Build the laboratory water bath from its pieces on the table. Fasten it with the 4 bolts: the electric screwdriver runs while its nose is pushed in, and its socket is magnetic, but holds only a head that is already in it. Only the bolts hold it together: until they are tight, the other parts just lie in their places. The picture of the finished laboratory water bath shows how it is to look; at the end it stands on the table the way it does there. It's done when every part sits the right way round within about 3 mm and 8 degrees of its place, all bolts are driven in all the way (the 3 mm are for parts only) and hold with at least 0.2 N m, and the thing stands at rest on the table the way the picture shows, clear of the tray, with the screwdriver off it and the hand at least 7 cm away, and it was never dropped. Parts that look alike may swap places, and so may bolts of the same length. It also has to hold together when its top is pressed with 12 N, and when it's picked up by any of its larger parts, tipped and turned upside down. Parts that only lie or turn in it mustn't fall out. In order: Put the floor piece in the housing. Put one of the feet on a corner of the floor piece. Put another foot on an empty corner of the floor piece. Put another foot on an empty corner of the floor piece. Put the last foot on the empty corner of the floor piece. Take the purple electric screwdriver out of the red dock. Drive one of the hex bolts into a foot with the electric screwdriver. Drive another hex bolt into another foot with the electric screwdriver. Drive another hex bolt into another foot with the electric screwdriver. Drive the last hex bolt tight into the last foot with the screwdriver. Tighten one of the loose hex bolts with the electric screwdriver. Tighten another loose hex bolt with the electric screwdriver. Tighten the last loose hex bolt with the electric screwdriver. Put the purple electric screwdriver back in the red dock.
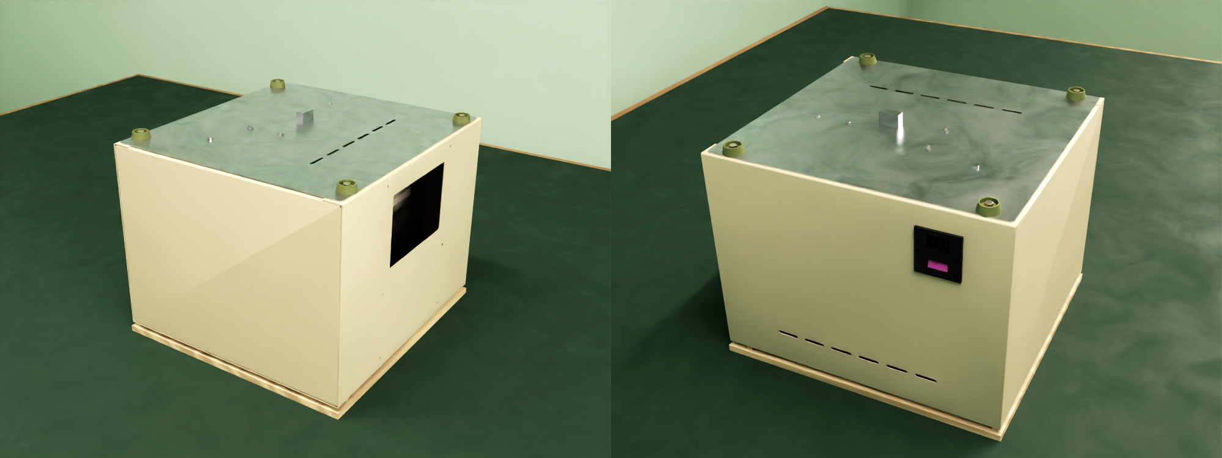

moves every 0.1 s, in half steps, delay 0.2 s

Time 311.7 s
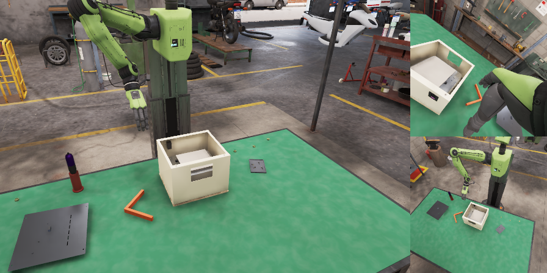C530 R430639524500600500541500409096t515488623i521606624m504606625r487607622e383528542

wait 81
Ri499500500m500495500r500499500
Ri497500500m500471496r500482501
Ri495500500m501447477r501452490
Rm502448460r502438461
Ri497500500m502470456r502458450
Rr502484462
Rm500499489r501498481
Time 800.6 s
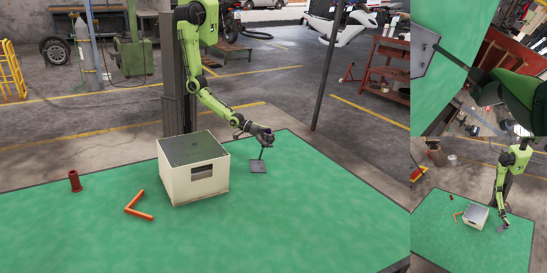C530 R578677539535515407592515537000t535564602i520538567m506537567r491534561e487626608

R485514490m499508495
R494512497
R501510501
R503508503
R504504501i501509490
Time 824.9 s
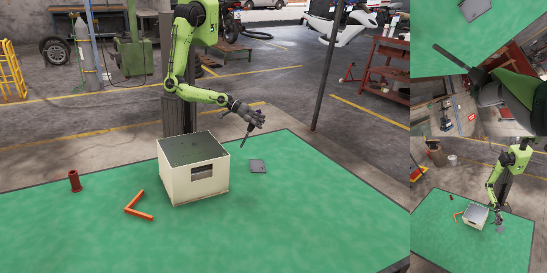C530 R561638522546481413574563525000t535564602i520538567m505537567r490534561e460622595

R555500541497498500500 B500500551
R556500546 B500500561
R546500544499498501500r500510492 B500500568
R532498538499498501500 B500500572
R517500528 B500500571
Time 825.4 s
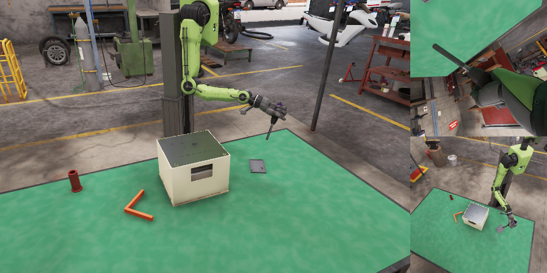C530 R600638552564479426567563539000t535564602i520538567m505537567r490534561e486626603

B500500567
R496498499 B500500560
R485498481m500508494 B500500551
R475500466503502500500 B500500538
R469500452 B500500523
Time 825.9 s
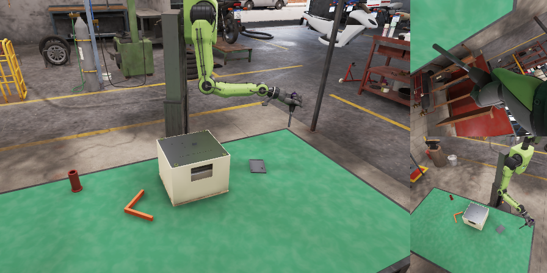C530 R625638585579479442556563553000t535564602i520538567m506537567r491534561e501626608

R464498440501502501500r499510493
R465496439503502503500
R472498452503502503500
R486498472
R496498490i501508489
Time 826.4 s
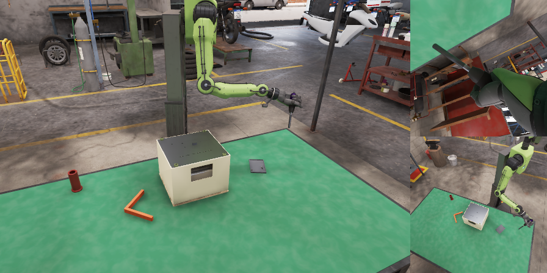C530 R621638579581480445554563557000t535564602i520538567m506537567r491534561e499623597

R500498497
hold
hold
hold
R499500504
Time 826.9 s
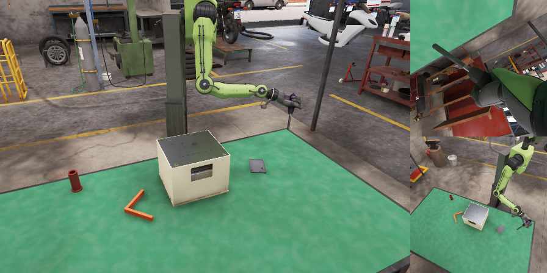C530 R620638576581481445554563557000t535564602i520538567m506536567r491534561e497621593

R499498501
R500502500m500509495
R500516500e500516500
R499532501r498510493e499534499
R497544500e497548497
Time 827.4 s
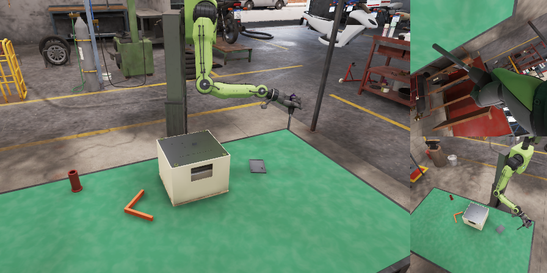C530 R621639576581481444554563557000t535564602i520538567m506537567r491534561e497623593

R497550500e497554497
R497558503e497564497
R497562503e497570497
R499562501e497576494
R499556501r500510492e496578490
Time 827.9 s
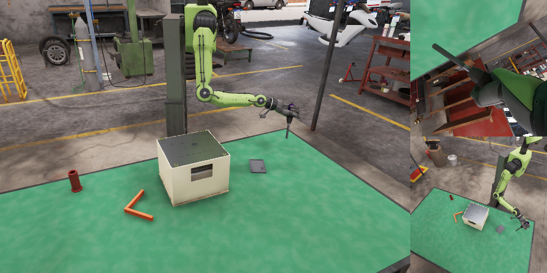C530 R620653576581481445554563557000t535564602i520538567m506537567r490534561e497633594

R499546501e494576489
R499534501i501509490e494568486
R497520503e494552486
Re494534489
Re496516493
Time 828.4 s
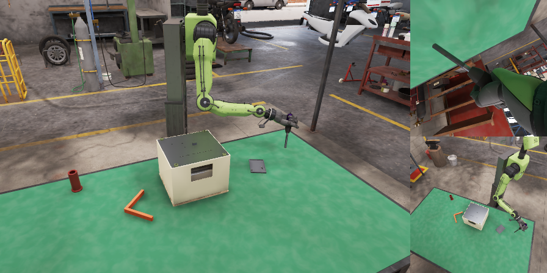C530 R621666576581481445554563557000t535564602i520538567m506537567r491534561e498648594

Rm499508494e499508496
R499500501e499510496
hold
hold
hold
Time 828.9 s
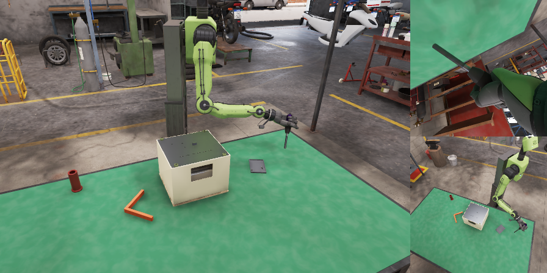C530 R620666576581481444554563557000t535564602i520538567m505537567r491534561e497650593

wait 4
Rm500508495
hold
hold
hold
R483510497491498506500r499510492
R463524488482496513500
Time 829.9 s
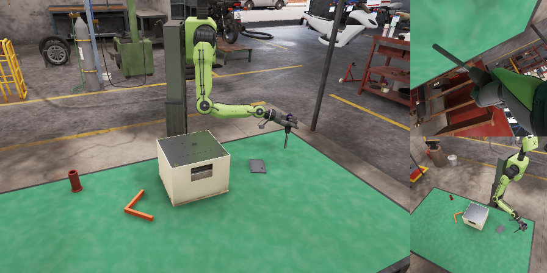C530 R621666576581481444554563557000t535564602i520538567m505537567r491534561e497650593

R451532484474494517500
R448534484473492518500
R448536484472492520500
R446534483472492520500m500508495
R446534483474490520500
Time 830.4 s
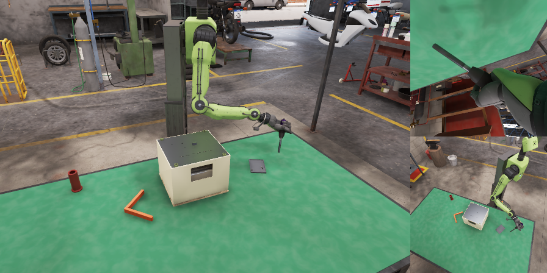C530 R612673573585481451544577547000t535564602i520538567m505537567r491534561e490648589

R445536484474490520500
R441542485477492522500
R434548487479492524500r498510493
R438550491487494521500
R449548497496500516500
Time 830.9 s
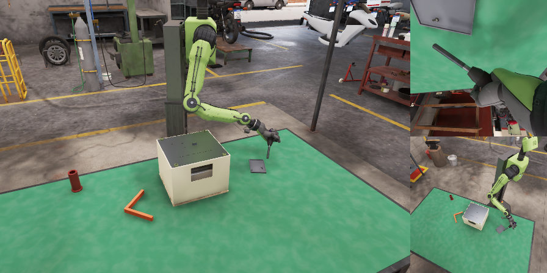C530 R595685568593488464522594527000t535564602i520538567m505537567r491534561e477642583

R462540501501504513500
R473530504503504509500
R483518503503502506500r499510492
R491506503
Rr500510492
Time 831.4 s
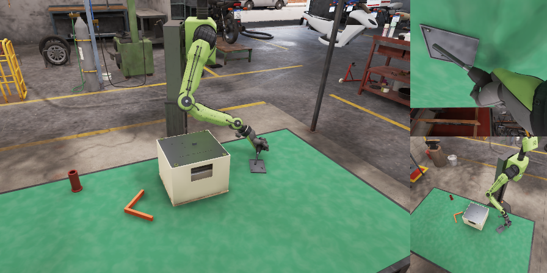C530 R585696567593497464512596524000t535564602i520538567m505537567r490534561e473641584

hold
Rm501508495
hold
hold
hold
hold
Ri500508489m499508494
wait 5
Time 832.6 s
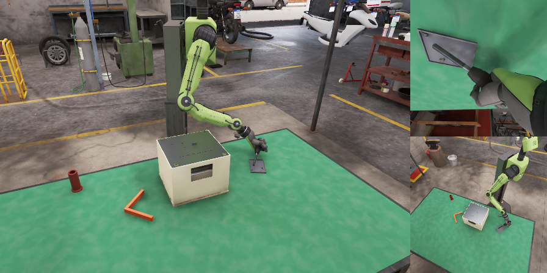C530 R584696567593498464511596524000t535564602i520538567m505536567r491534561e472642585

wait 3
R497502500
R496512496i501509490m500509495
R496518493499500501500
R494514494
R494510497
R494508500
R496504501
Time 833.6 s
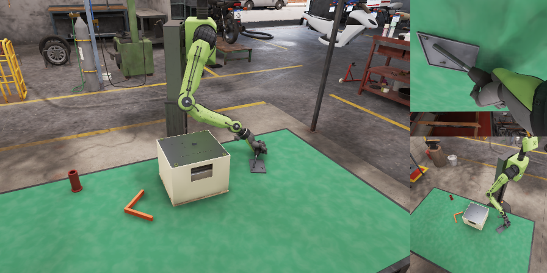C530 R584700566593498464511597524000t535564602i520538567m505537567r491534561e473642586

R494502500
R496502499r499509492
hold
hold
hold
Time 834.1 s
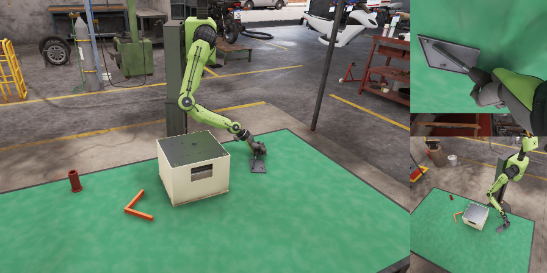C530 R583701566593498464511597523000t535564602i520538567m505537567r491534561e473643586

hold
hold
hold
hold
Rm500508494
hold
hold
hold
Ri502509490
hold
hold
hold
hold
Ri501509490
hold
hold
hold
Rm500509495
hold
hold
hold
Ri500509490
hold
hold
hold
hold
Ri501509490
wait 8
Rm500508494
Ri502509490
hold
hold
hold
R493500499504500499500i501509490
R489500497
R489502494
R492502494
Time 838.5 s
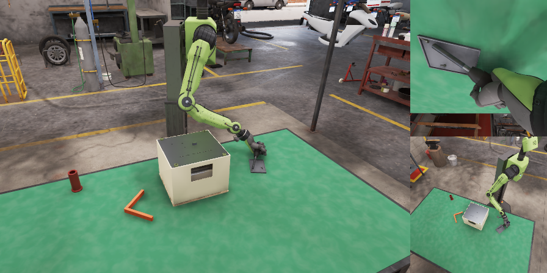C530 R582701565593498464511597523000t535564602i520538567m506536567r490534561e473642585

R493502496503500497500
R496502496
R496500496m500509495
R497500494
hold
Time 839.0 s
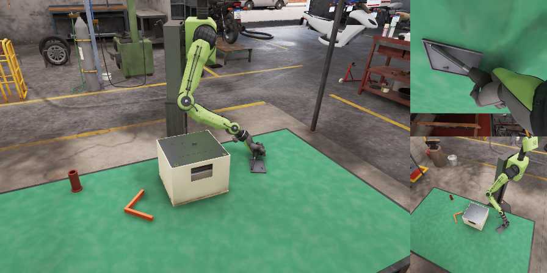C530 R581701564594498465511597523000t535564602i520538567m505536567r490534561e472641584

R497502497i501509490
R497502497
R496502496r500510492
R494502491
R494504489
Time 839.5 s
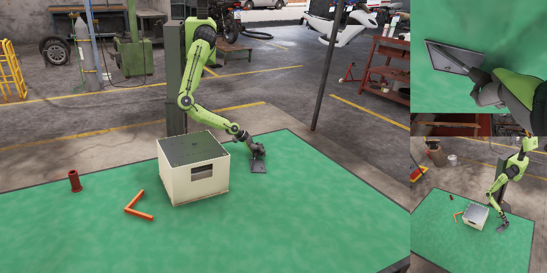C530 R581701563594498465511597523000t535564602i520538567m505537567r490534561e472641584

R493504490
R493502490
R492502491
R490504493
R492504494
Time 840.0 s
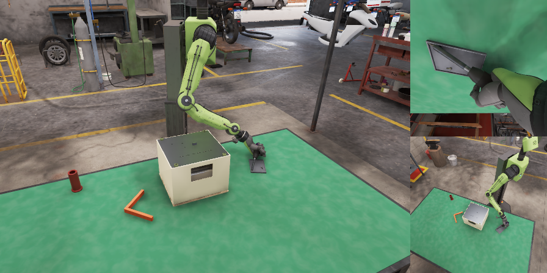C530 R581701562593498464512597524000t535564602i520538567m505537567r491534561e473640583

hold
hold
hold
hold
Rm500508494
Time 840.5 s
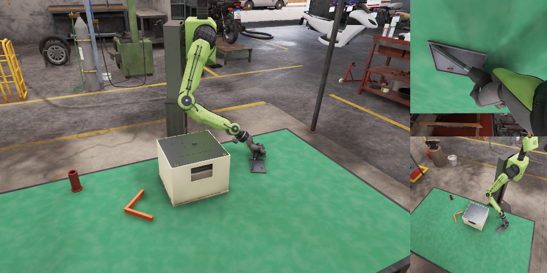C530 R581701561593498463512596524000t535564602i520538567m505537567r491534561e473640583

R490502499r499509492
R491500503
R494500508
R496500510
R497498511
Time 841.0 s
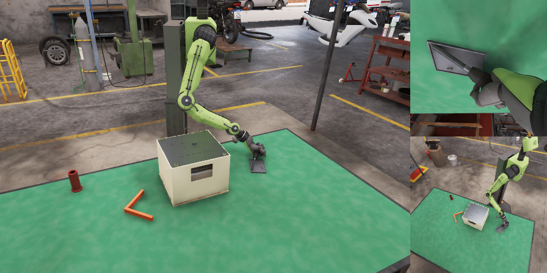C530 R581701562593498463511596524000t535564602i520538567m505537567r491534561e473640583

R500496511i500509490
R501494510
R506490509
R511488511
R517484517
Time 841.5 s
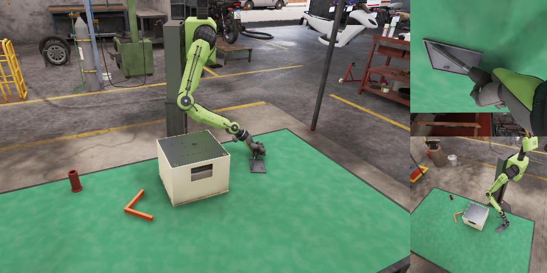C530 R581700564593498464511596524000t535564602i520538567m505537567r491534561e472641584

R517484517i501509490
R507490510500500500500
hold
hold
hold
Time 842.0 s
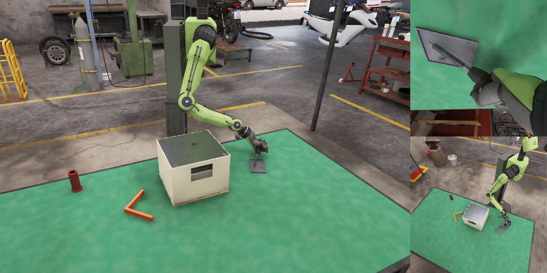C530 R585697567593497464512596524000t535564602i520538567m506537567r491534561e473642585

hold
hold
hold
hold
hold
hold
Rm500509495
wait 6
Ri501508490
Rm499508494
hold
hold
hold
hold
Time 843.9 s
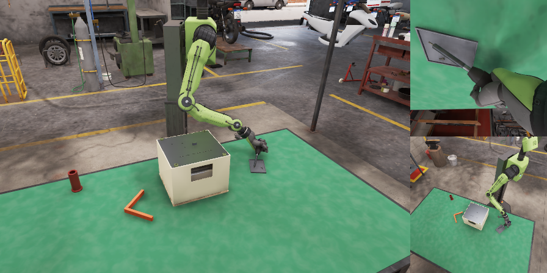C530 R585697567593497464513596524000t535564602i520538567m506537567r491534561e473642585

hold
Rm500508495
hold
hold
hold
hold
hold
Rm501508494
hold
Ri501508489
hold
hold
hold
Rm499508495
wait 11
R514486506503500497500
R535466513506502492500m500508495
R555448519509504486500
R565436523511504483500
R571430526516506482500
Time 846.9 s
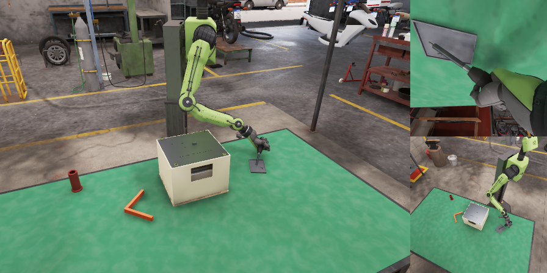C530 R590692569593493463518595527000t535564602i520538567m505537567r491534561e477644586

R570428529517508480500
R569428530520508480500
R568426532523508480500r499510493
R569426533526508480500
R566428533526508480500
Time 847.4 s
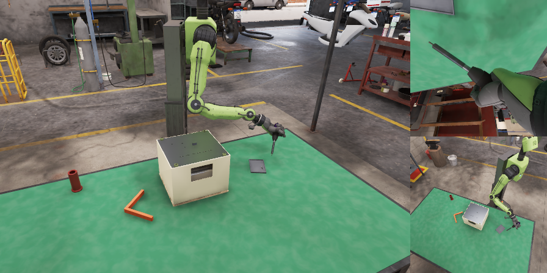C530 R610673575587483455537584540000t535564602i520538567m505537567r491534561e490649591

R566426533527508482500
R565424534530508482500
R563424536530506482500
R563424536530504482500
R561422536531504483500
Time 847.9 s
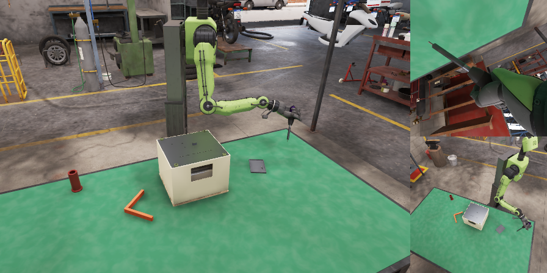C530 R627655583580480444553565554000t535564602i520538567m505537567r491534561e504651598

R561422536531504486500
R561420539531502486500
R559420540531502486500m501508494
R556418540533500488500
R555418539531500489500
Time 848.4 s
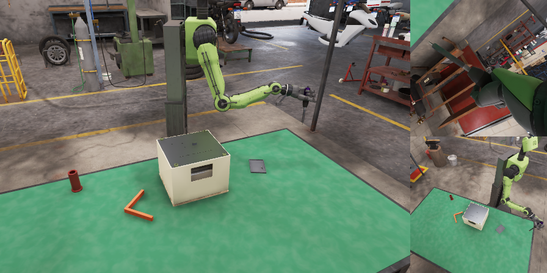C530 R644634591575485435564538566000t535564602i520538567m505537567r491534561e524650608

R551424537528498492500
R541436533524498493500m500508494r499509492
R525456523516498496500
R508480511i500509490
Rm499508495
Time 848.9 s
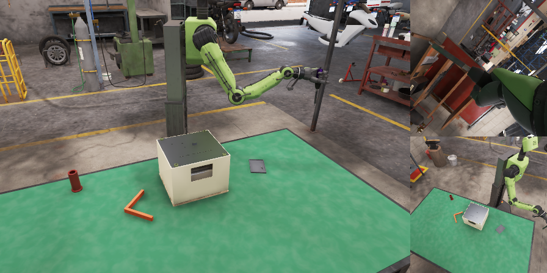C530 R658613600574496433567512573000t535564602i520538567m506537567r491534561e543643616

hold
hold
R500500503
R500500500 B500500497
R496500490501502499500r500510492 B500500490
R487498473501504499500 B500500480
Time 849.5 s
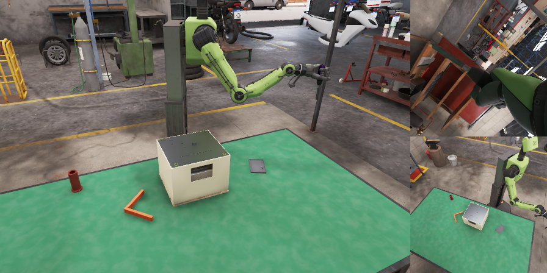C530 R660611602574497433567510574000t535564602i520538567m505537567r490534561e544641617

R481498457501506501500 B500500470
R478498452501506501500 B500500462
R476498453500506500500i501508490 B500500454
R475498457501506501500 B500500446
R475498460501506501500 B500500439
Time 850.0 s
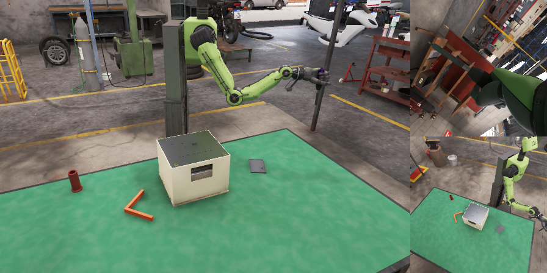C530 R649611579566497425575509565000t535564602i520538567m505537567r491534561e536642605

R473496464501506501500 B500500434
R473496470 B500500429
R476496476500504500500 B500500425
R479498481500504500500r499510492 B500500422
R483498486 B500500420
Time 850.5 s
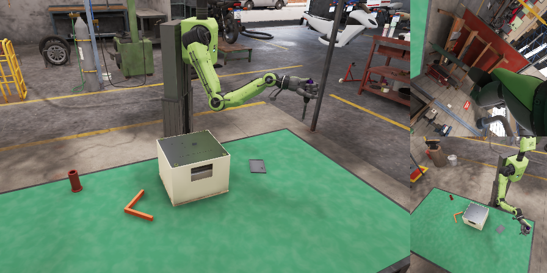C530 R615611533541498409591509541000t535564602i520538567m505537567r491534561e513642586

R486498491501502501500 B500500419
R490498496501502501500m501508494 B500500419
B500500421
R503498503 B500500423
R511498506 B500500428
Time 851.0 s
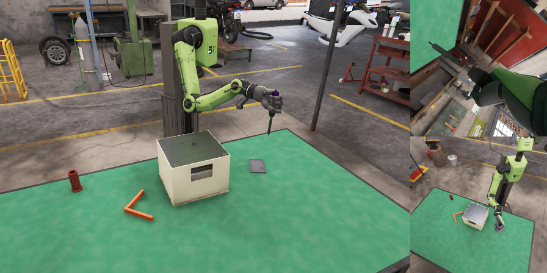C530 R557611494507498400599510507000t535564602i520538567m506537567r491534561e476641578

R518498507500498500500 B500500432
R525498509m499508495 B500500438
R530498510500496500500 B500500444
R535498510500496500500 B500500451
R541500510501496499500r498510493 B500500459
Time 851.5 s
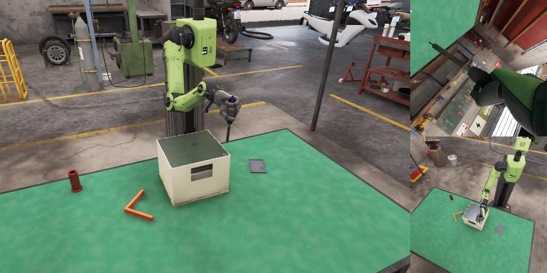C530 R516611481484498401598510484000t535564602i520538567m506537567r491534561e460641582

R547500510501494499500 B500500468
R551500509500494500500i501508490 B500500476
R554500509500494500500 B500500486
R556500509500492500500
R554498509500494500500
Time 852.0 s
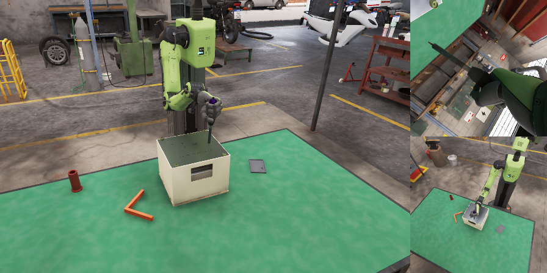C530 R500611479475497403596510475000t535564602i520538567m505537567r490534561e457642587

R541498507500494500500r500510492
R525498506
R513500504501498499500
hold
hold
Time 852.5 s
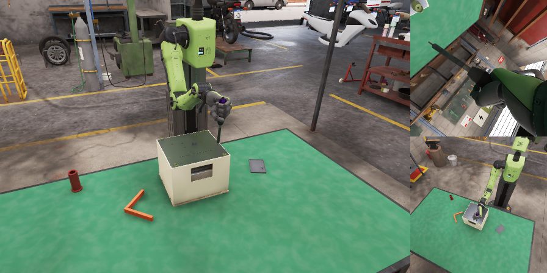C530 R510611481479497402597510479000t535564602i520538567m505537567r491534561e466641588

hold
hold
Rm501508495
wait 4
Rm499508495
hold
hold
hold
R501500501501500499500
R514510506504498490500
R527524510509496483500
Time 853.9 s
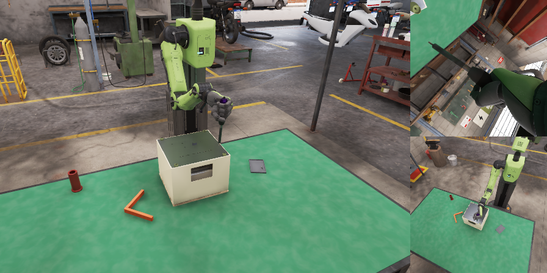C530 R510611481479497402597509479000t535564602i520538567m505537567r491534561e466642588

R524538510509498489500
R511544509507498499500
R504540507507500501500
R500528506506500503500
R500518503r498510493
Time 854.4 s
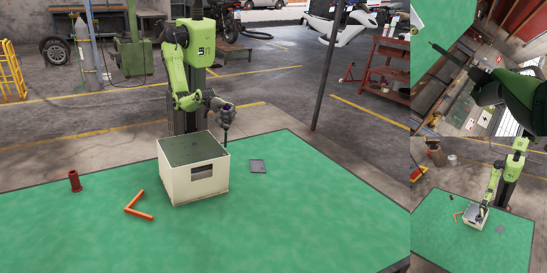C530 R515620483481504402598503481000t535564602i520538567m505537567r491534561e468643592

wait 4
Rr500510492
hold
hold
hold
Rm501508494
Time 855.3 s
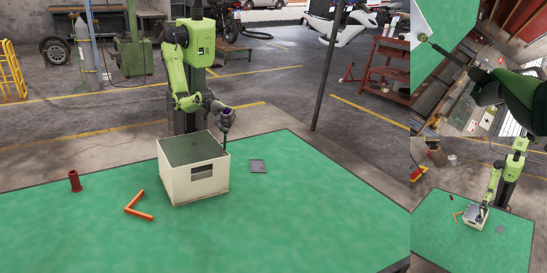C530 R515624483481506402598505481000t535564602i520538567m506537567r491534561e468644593

hold
hold
hold
hold
hold
Rm499508495
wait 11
Rr498510493
R501500501
R501506501
R503510503
R501510501
R501506501r500510492
R501504501
